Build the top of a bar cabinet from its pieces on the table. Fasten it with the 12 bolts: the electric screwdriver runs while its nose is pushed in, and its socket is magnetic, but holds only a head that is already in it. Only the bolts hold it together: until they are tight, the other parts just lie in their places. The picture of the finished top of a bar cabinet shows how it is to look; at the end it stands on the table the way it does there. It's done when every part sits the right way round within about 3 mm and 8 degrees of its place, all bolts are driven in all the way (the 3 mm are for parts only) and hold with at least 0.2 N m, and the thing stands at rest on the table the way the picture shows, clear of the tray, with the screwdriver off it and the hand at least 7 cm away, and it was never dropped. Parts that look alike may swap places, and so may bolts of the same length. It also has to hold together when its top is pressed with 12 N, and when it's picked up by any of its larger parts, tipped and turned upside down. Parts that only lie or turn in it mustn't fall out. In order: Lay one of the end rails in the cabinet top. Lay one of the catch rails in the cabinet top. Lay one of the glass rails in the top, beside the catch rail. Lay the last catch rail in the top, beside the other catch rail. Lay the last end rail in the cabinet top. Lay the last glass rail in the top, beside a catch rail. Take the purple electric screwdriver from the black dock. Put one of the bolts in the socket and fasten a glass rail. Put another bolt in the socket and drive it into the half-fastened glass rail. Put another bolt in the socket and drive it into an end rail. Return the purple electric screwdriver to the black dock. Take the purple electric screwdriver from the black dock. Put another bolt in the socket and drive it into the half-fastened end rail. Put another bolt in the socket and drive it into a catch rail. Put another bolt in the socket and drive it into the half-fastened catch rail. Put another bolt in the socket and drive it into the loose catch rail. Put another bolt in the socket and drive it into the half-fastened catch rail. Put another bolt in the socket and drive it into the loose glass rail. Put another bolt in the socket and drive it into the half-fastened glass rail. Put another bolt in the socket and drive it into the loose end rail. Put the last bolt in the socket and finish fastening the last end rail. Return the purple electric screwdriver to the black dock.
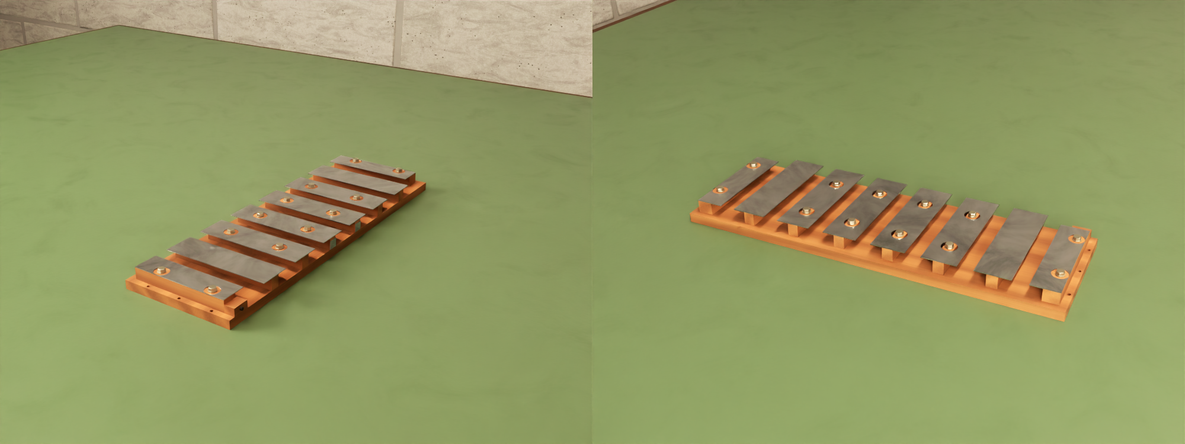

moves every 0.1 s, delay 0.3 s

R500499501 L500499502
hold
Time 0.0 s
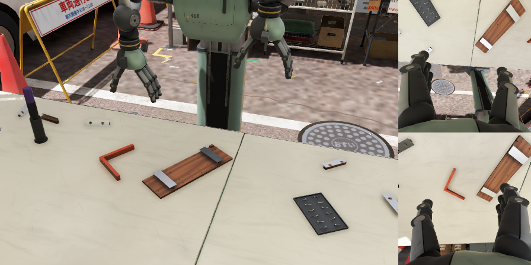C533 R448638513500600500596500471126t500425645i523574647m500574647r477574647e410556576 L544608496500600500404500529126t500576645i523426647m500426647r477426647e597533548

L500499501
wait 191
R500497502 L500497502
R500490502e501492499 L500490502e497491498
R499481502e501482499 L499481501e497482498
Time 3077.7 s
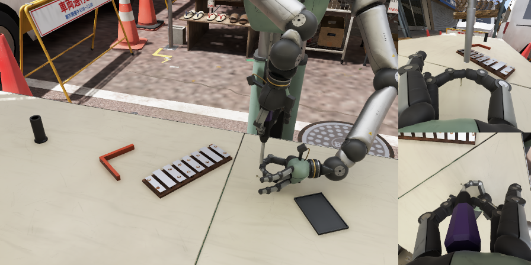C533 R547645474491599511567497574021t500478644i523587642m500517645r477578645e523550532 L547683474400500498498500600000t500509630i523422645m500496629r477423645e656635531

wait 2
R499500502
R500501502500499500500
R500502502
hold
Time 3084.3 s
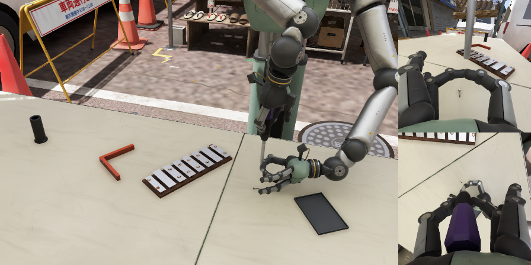C533 R547643474491599511566497575021t500478644i523587642m500517645r477578645e524549532 L547683474400500498498500600000t500508628i523422645m500496629r477423645e656635531

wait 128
R498499503 L499499501500500499500r500499500
R494499505499501500500 L500499501500500493500t500499499i500492497m500501499r500492497e507493494
R489499509 L500498501501500485500t500503500i500483491m500496500r500482490
R481500515498501499500 L501497500502500474500t500505501i500478485m500493501r500482489
R473501520498502498500 L500497501503499463500i500484488r500484488
R467500524498503498500 L499497501503499454500r500490492e498460465
R464500526497503498500 L499498500503499448500i500496496
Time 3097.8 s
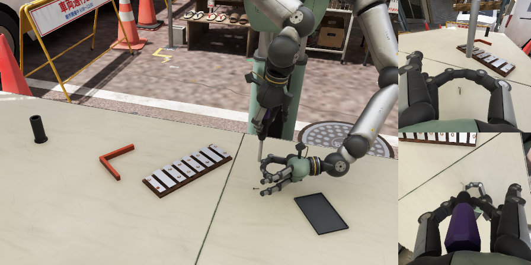C533 R545644475491599511567498574021t500478644i523587642m500517645r477578645e519548532 L547683474401511498498499600000t500508628i523414642m500495629r477414641e660632529

R463500526497502498500 L500499498502498447500t500501500
R463500525498502498500 L499501499501498449500i500499499
R463500525498503498500 L499503499500498455500
R462500526498503499500 L499504500500498462500
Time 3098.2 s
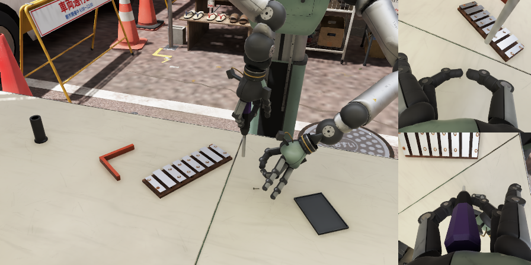C533 R530645485494600506570499572021t500478644i523587642m500517645r477578645e491544539 L547684473434575500493494600005t500512629i523398630m500489630r477398630e652612511

R462500527498503499500 L499505501500499472500
R464501526498503498500e464499527 L498505502500499484500
R468502523498502498500 L500504502500499493500
R473502520498502499500 L501501502500500498500
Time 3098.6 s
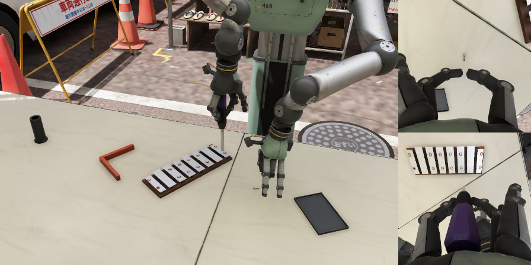C533 R512646496497600503573500569021t500478644i523587642m500517645r477578645e471543549 L548687472490599500488499599006t500512629i523397629m500489630r477398629e617600505

R480502515499502500500
R488500509500501500500 L501500501
R494499504
R499498502
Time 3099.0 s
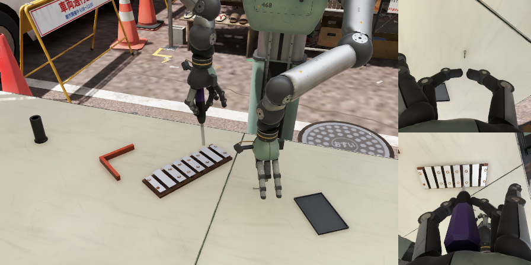C533 R498647505500600500575500566021t500478644i523587642m500517645r477578645e459544560 L548689473500600500487500599006t500512629i523397629m500489630r477398629e610598506

hold
hold
hold
R501498501499500500500
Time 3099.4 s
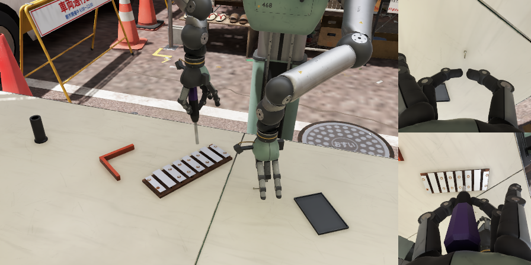C533 R496648506500600500575500566021t500478644i523587642m500517645r477578645e457544562 L548689472500600500487500599006t500512629i523397629m500489630r477398629e610599506

hold
hold
hold
hold
hold
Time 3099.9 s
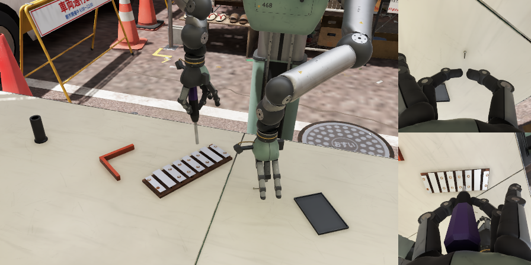C533 R495648506500600499575500566021t500478644i523587642m500517645r477578645e457544562 L548689472500600500487500599006t500512629i523397629m500489630r477398629e610599506

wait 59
L501503501
L500508501500500501500
L498514501499499503500
L497518500499499503500
L497520500500500503500
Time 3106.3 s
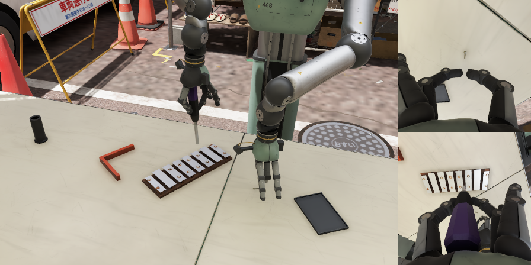C533 R496648506500600499575500566021t500478644i523587642m500517645r477578645e457544562 L548690472499600500487500599006t500512629i523397629m500489630r477398629e609599506

L496517501500500503500
L499512502
L501507502499500501500
L501505501
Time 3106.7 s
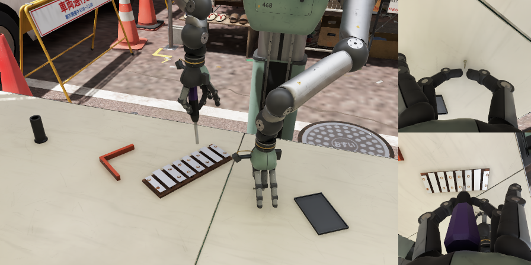C533 R496648506500600499575500566021t500478644i523587642m500517645r477578645e457544562 L546698472495600500487499599006t500512629i523397629m500489630r477398629e609603508

L501505501
L501503501
L502501501
L502501501t500499500m500501500
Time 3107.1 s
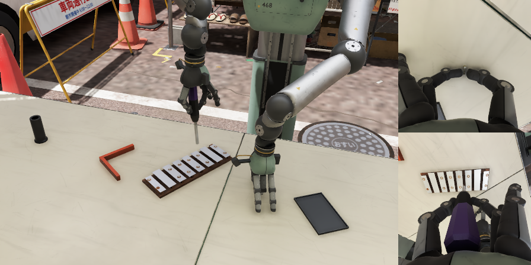C533 R496648506500600499575500566021t500478644i523587642m500517645r477578645e457544562 L545702472494600499487500599006t500512629i523397629m500489630r477398629e608605509

Lt500496500m500505500
L502502501
Lt500496500
L503501502t500497501m500504501
Lt500497501
